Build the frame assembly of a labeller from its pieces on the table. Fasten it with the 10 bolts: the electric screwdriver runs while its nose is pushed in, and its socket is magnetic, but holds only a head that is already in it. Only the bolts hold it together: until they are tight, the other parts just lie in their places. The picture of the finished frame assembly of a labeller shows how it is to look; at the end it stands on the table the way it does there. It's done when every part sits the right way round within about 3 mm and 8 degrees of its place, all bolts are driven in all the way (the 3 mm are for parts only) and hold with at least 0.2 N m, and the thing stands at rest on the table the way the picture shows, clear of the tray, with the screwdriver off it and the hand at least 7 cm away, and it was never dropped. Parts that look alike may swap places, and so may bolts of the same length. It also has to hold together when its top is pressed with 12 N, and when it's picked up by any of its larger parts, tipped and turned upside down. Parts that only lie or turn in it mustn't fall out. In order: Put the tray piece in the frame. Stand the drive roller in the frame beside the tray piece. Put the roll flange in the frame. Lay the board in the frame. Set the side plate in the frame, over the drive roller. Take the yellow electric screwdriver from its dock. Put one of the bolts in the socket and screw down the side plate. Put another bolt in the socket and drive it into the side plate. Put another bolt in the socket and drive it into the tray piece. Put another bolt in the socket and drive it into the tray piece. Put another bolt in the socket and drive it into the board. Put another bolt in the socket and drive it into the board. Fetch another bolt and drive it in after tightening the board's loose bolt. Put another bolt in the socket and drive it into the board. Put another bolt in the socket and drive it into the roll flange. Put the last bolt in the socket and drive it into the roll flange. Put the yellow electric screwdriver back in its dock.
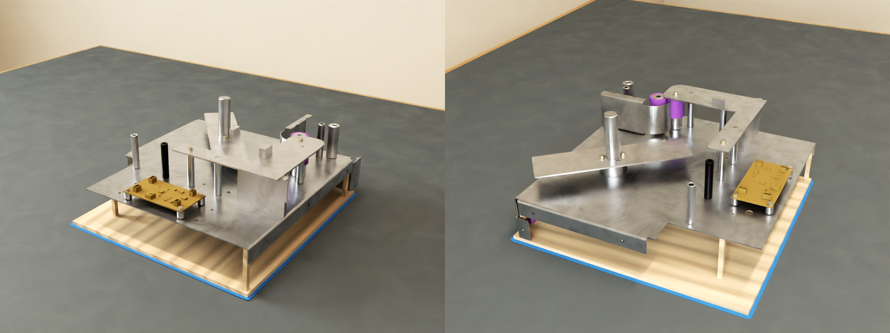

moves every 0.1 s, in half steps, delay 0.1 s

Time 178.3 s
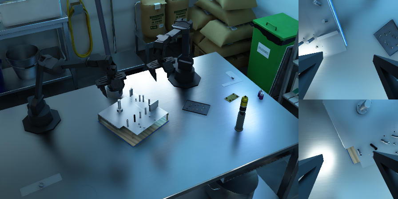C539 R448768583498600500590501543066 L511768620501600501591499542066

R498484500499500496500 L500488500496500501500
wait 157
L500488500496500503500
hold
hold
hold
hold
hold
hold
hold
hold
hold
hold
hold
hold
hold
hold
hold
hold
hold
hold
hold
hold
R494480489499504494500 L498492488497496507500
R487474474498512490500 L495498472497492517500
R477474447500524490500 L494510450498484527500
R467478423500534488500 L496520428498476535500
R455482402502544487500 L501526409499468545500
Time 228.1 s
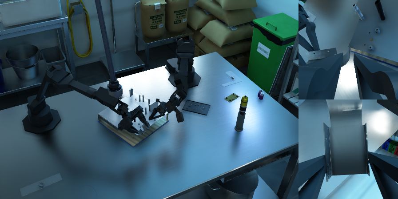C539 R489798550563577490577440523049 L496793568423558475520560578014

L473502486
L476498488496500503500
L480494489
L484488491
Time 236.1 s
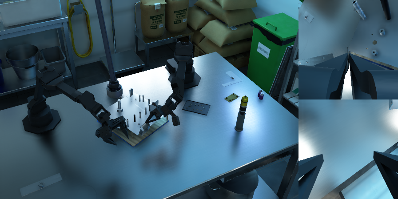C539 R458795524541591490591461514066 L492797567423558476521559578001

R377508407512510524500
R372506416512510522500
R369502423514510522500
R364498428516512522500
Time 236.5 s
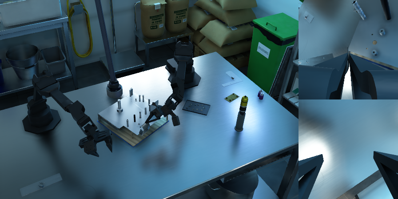C539 R438799510527596496596474506066 L492797567423558476521559578001

R361498434518512521500
R356496441519512519500
R353494448519512519500
R353492456521512517500
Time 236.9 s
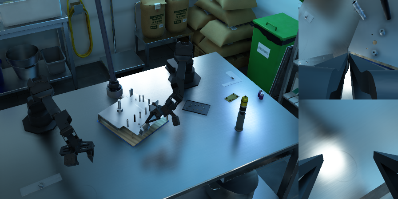C539 R416801500514599506599486498066 L492797567423558476521559578001

R350490463523512516500
R351488473525512514500
R348484479527512514500
R354482488526512512500
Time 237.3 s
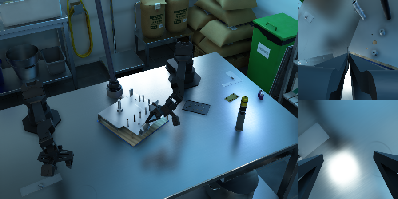C539 R392802495506598520599496490066 L492797567423558476521559578001

R361480495526512510500
R380478500523512506500
R403478502519510505500
R431480502513508504500
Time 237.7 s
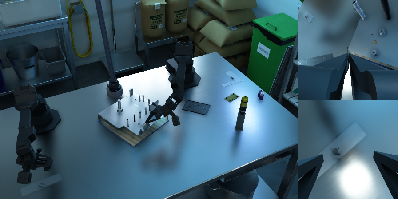C539 R370801495502594535598504483066 L492797567423558476521559578001

R458482501506504501500
R480482499
R496478499
R504476499494498499500
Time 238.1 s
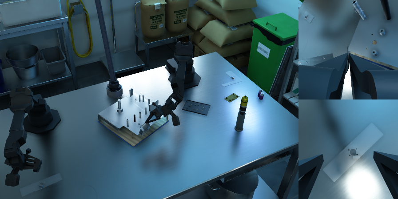C539 R363800495502591540598506480066 L492797567423558476521559578001

hold
hold
R504478497
R502478498494500499500
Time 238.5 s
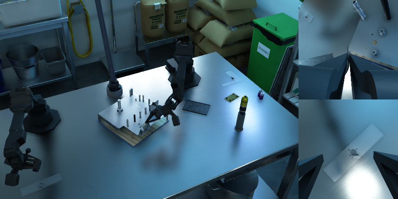C539 R364800495502591540598506481066 L492797567423558476521559578001

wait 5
L499472496
L499476494494502501500
L499480494
L497482494
hold
L497482496494502499500
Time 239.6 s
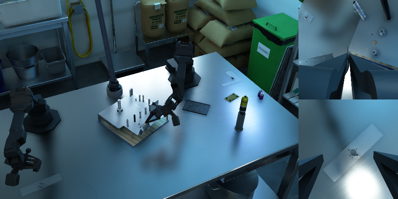C539 R364800495502591540598506481066 L492797567423559476521559578001

hold
L497478496
L494462499490502502500
L490440504486504500500
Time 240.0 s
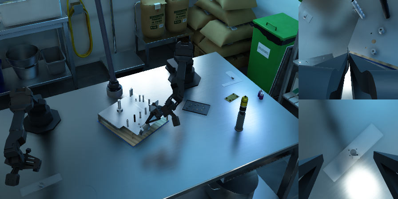C539 R364800495502591540598506481066 L492797567423559476522559578001

L482422513482512499500
L474408525479520493500
L462390539472530489500
L452378553469540483500
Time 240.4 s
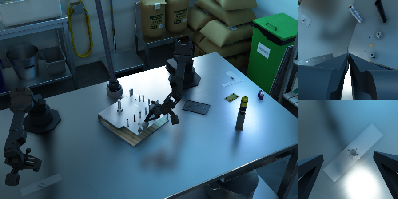C539 R364800495502591540598506481066 L489793570423561480530561573001

L445374572464548480500
L442376587463556474500
L444388599458562471500
L449402604458566467500
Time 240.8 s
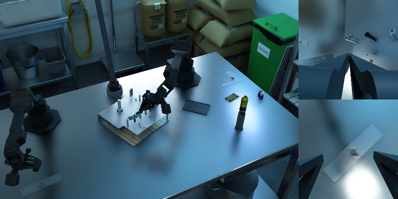C539 R364800495502591540598506481066 L481782581429570492557564552001

L455424607458570467500
L464444610462572466500
L472454608462576466500
L480458607462578466500
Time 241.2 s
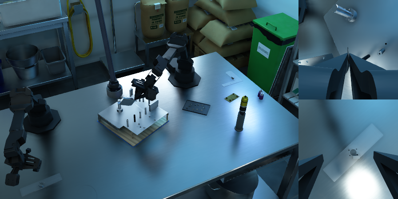C539 R364800495502591540598506481066 L474778598444582505582556512001

L487460604462578466500
L493460603464578468500
L500470595466578467500
L507482590466576469500
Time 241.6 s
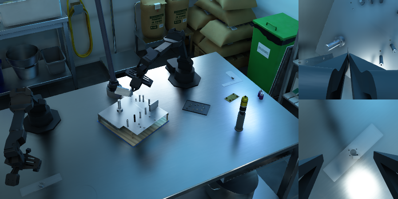C539 R364800495502591540598506481066 L472778614465593511586537465001

L513500579468574469500
L518514568469570471500
L517522554474560476500
L518526544477550482500
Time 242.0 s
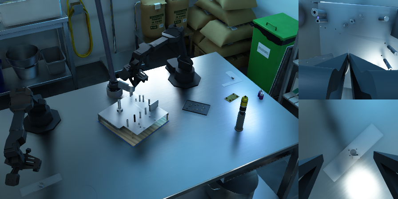C539 R364800495502592540598506481066 L474783625486599508569515429001

L515518530482534489500
L511504518487522494500
L505492507
L500484500494504503500
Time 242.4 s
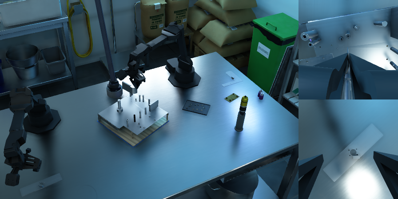C539 R364800495502592540598506481066 L475789629494600505557507418001

L498478498495500505500
hold
hold
hold
hold
hold
hold
hold
hold
L498478498
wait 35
L498482498496500503500
L498494498496502503500
L498508498498504500500
L497520496498506500500
L497528496496508501500
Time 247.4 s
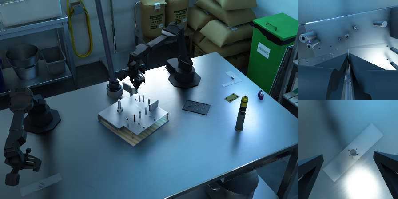C539 R364800495502592540598506481066 L475790629494600504557507418001

L495532497496506501500
L496532499496504501500
L496532501
L498530500
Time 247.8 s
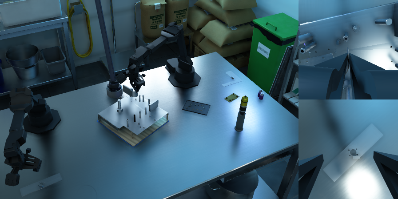C539 R364800495502592540598506481066 L475796629495600504554506416001

L498526498
L498520498
L498512498
L498502498
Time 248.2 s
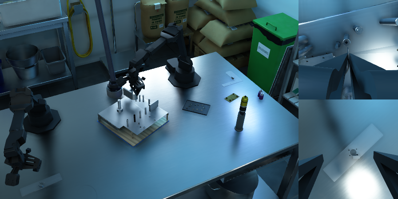C539 R364800495502592540598506481066 L475801629495600504554506416001

L497488496496500503500
L497480496494500503500
L497478496
hold
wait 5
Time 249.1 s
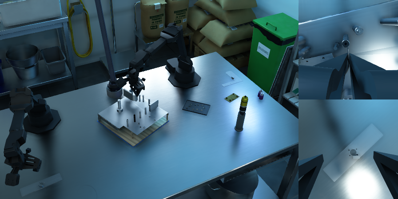C539 R364800495502592540598506481066 L475802629496600503554505416001

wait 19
L496480499495500505500
L498484498
L496486501
L496488501493500505500
L496496501495500505500
L496506501496500503500
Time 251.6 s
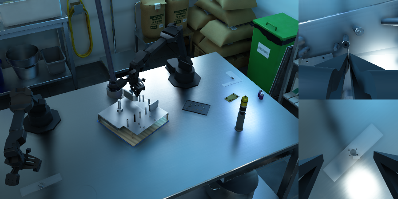C539 R364800495502592540598506481066 L475803629495600503554505416001

L498508500498500502500
L498506500
L498504500
L498502500500500500500
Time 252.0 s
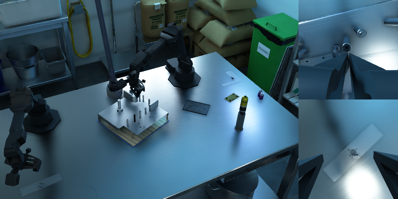C539 R364800495502592540598506481066 L475805629495600502554505416001

hold
L498500502
L498494500498502500500
L498488500498502502500
L498484498
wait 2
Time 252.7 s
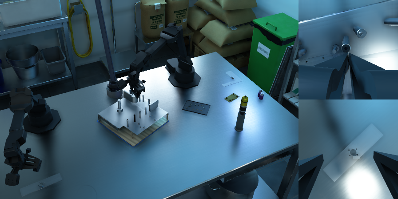C539 R364800495502592540598506481066 L475805629495600502555505416001

hold
hold
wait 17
L498484498496500503514
L498484498496500503510
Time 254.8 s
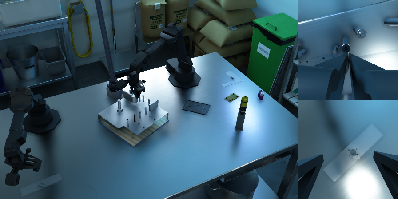C539 R364800495502592540598506481066 L475805629495600503555505416005

L497480496497500505500
hold
hold
L497472494495500505500
L497460494493500505500
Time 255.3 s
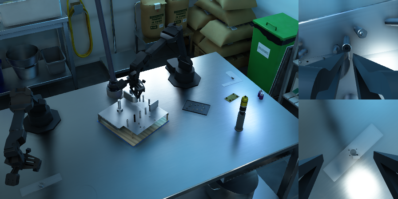C539 R364800495502592540598506481066 L475805629495600503555505416011

L495450495
L493440495493502507500
L490430500493500507500
L485422509493498507540
L479414522495496507540
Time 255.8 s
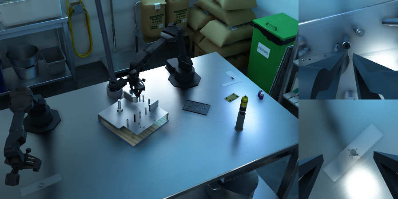C539 R364800495502592540598506481066 L475802629495600503554505416011

L473408535495494507540
L471408543497494507540
L471412545497494507533
L478422538497496507500
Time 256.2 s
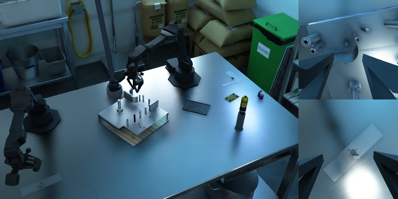C539 R364800495502592540598506481066 L472793634495600504558506418046

L484436525
L492456512497498507500
L496474503497498505500
L500482498
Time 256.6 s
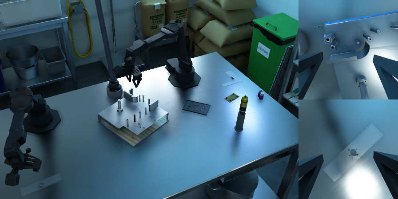C539 R364799495502592540598506481066 L470788639495600505559507419066

L499482496
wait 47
L504480489
L512476474494498503500
L525468453492496501500
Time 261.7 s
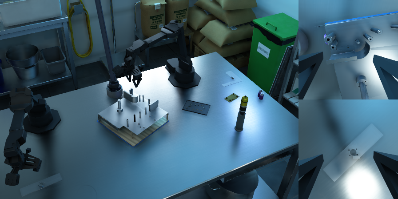C539 R364799495502592540598506481066 L470788638495600505559507419066

L539458430488494502500
L558452413486492500500
L576444400484488501500
L591438393484486499500
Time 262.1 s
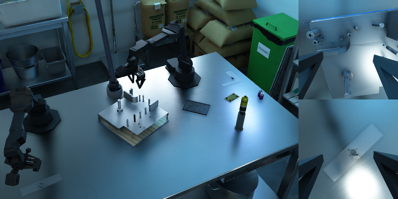C539 R364799495502592540598506481066 L478783627495600499562502421066

L601434391481484497500
L610434398481484495500
L614432408481484495500
L620432417483484495500
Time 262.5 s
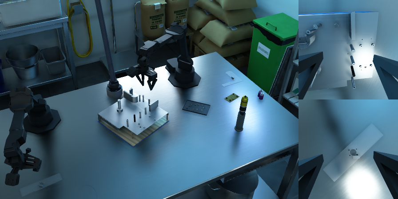C539 R364799495502592540598506481066 L495774610498600490568494427066

L623432422483484493500
L628432430485484492500
L633432437484482491500
L637430448484482491500
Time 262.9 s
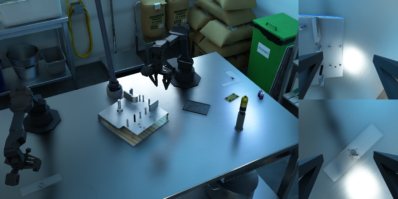C539 R364799495502592540598506481066 L514766599504599484573486433066

L641432456484480489500
L642432466486480488500
L644432474486480488500
L645430483488480488500
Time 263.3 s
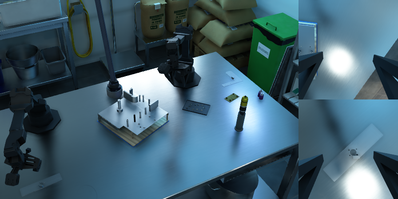C539 R364799495502592540598506481066 L537757593512597478579478443066

L649430493488478488500
L649430503490478488500
L648432511489478486500
L646434522491478485500
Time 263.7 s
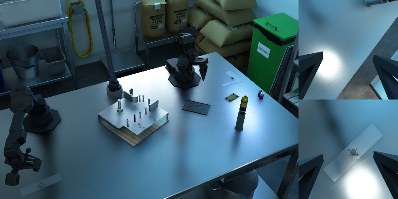C539 R364799495502592540598506481066 L560748592521595476583470453066

L643434530491476485500
L641436539491476485500
L640436547493474485500
L637438554493474485500
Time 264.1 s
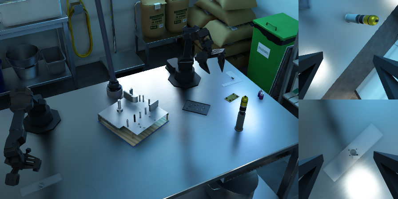C539 R364799495502592540598506481066 L582740597531592477585462464066

L632442561496474487500
L626458562500474488500
L620478561506476489500
L615506554513476494500
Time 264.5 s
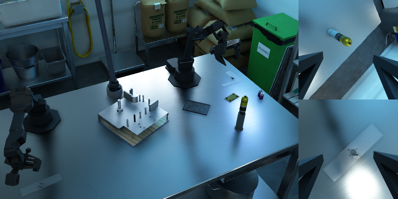C539 R364799495502592540598506481066 L603734606540590483587457475066

L609532546518478497500
L606560539523478502500
L603584535529478505500
L599604536534480510500
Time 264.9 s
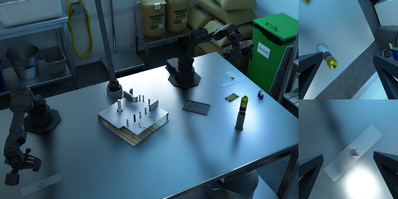C539 R364799495502592540598506481066 L620743612540591499590460481066

L594612539535480512500
L589608548533480515500
L588604554533480515500
L586602563531482515500
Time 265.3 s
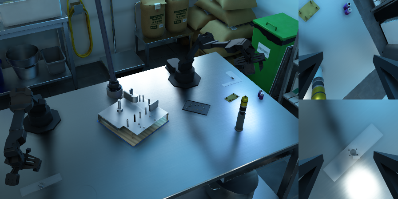C539 R364799495502592540598506481066 L635761618532593520594471484066

L580604567531482515500
L576602574529482515500
L572602577529482517500
L569598582528482520500
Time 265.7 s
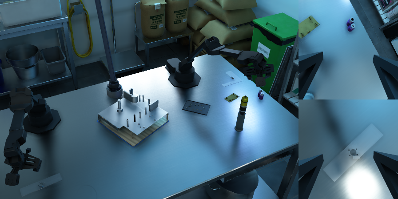C539 R364799495502592540598506481066 L647779629520590539598483489066

L563598587526482520500
L558592590526482520500
L550588589523484518500
L538576579521486519500
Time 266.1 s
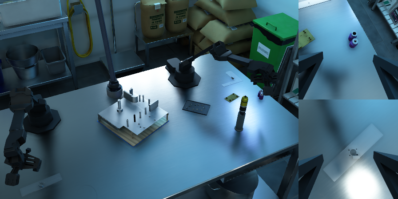C539 R364799495502592540598506481066 L657796642505585553600496497066

L528560566517488515500
L518540548512492510500
L511522531507494507500
L506502513502498502500
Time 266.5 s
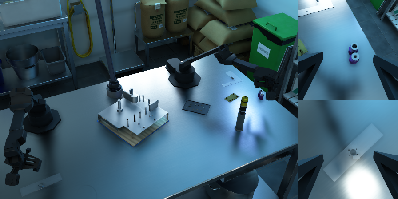C539 R364799495502592540598506481066 L660805651495580559600504502066

L504484501497500496500
L505470495
hold
hold
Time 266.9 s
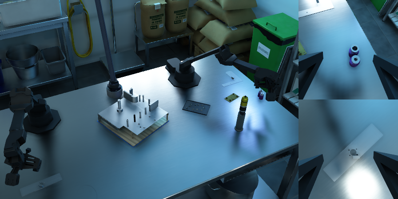C539 R364799495502592540598506481066 L660806651495580560600505503066

L503474495
hold
hold
hold
hold
